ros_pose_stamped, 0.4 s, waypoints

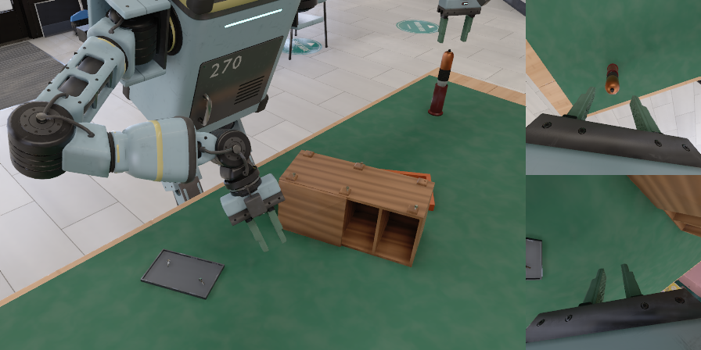R 451 -234 100, 45 12 -88, 41 85 33, 28. L 313 656 254, 0 0 -100, -57 -82 0, 62. Base. Camera 945 -726 752, -59 56 -58, 69 72 -1
right_pose: {position: {x: 0.4506, y: -0.2339, z: 0.1002}, orientation: {x: 0.243, y: 0.939, z: 0.118, w: 0.211}}
right_gripper: {position: 0.0282}
left_pose: {position: {x: 0.3133, y: 0.6558, z: 0.2538}, orientation: {x: 0.954, y: -0.300, z: 0.000, w: 0.001}}
left_gripper: {position: 0.0622}
base: {forward: 0.0000, left: 0.0000, turn_left: 0.000}

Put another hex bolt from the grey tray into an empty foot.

right_pose: {position: {x: 0.3799, y: -0.3218, z: 0.0671}, orientation: {x: 0.105, y: 0.927, z: 0.019, w: 0.359}}
left_pose: {position: {x: 0.3134, y: 0.6559, z: 0.2539}, orientation: {x: 0.954, y: -0.300, z: 0.000, w: 0.001}}
base: {forward: 0.0000, left: 0.0001, turn_left: 0.000}
